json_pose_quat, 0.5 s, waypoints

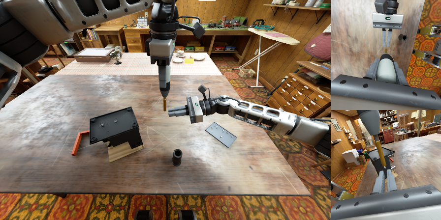R 442 -26 213, 0 97 -23, 100 0 0, 9. L 442 3 371, 0 0 -100, -98 18 0, 37. Base. Head 0 46. Camera 121 0 561, 70 0 -72, 0 -100 0
{"right": {"position": [0.442, -0.026, 0.213], "rotation": [0.439, -0.554, -0.554, -0.440], "gripper": 0.009}, "left": {"position": [0.442, 0.003, 0.371], "rotation": [0.001, -0.642, 0.767, 0.001], "gripper": 0.037}, "base": [0.000, 0.000, 0.000], "head": [0.000, 0.801]}

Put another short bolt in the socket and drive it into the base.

{"right": {"position": [0.456, -0.125, 0.176], "rotation": [0.359, -0.621, -0.611, -0.335], "gripper": 0.014}, "left": {"position": [0.426, 0.072, 0.391], "rotation": [0.021, -0.727, 0.686, -0.009], "gripper": 0.027}}
